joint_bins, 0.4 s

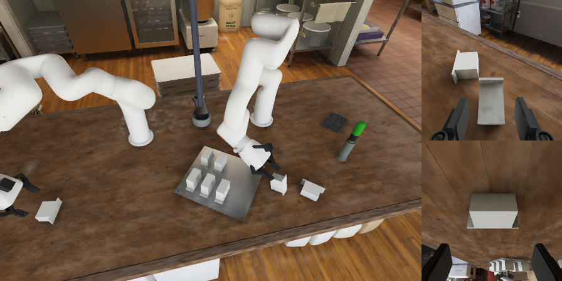R joints -33 43 -34 85 40 90 22, 410 -716 856, 8 54 -84, -99 15 0, 89. L joints 47 15 -3 142 -85 65 155, 469 202 849, 70 59 -40, 64 -77 0, 54. Camera 989 -172 1624, -68 16 -71, 22 98 0

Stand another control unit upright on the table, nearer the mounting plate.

128 128 128 128 128 128 128 254 122 150 123 120 113 121 143 156
